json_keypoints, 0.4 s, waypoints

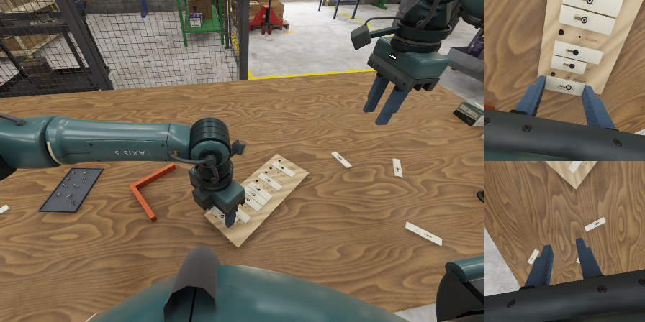R 421 -338 244, 0 0 -100, 100 -3 0, 34. L 362 -7 54, 0 0 -100, -80 -60 0, 53. Base. Camera 109 -13 480, 68 -12 -72, -17 -99 0
{"right": {"points": [421.2, -338.7, 363.6, 394.1, -337.5, 243.6, 448.2, -339.1, 243.5]}, "left": {"points": [361.7, -6.6, 174.2, 332.6, -28.6, 54.2, 391.0, 15.2, 54.2]}, "base": [0.0, 0.0, 0.000]}

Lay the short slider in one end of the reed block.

{"left": {"points": [359.2, -7.2, 164.2, 331.6, -28.1, 44.2, 387.0, 13.5, 44.3]}, "base": [0.0, 0.1, 0.000]}
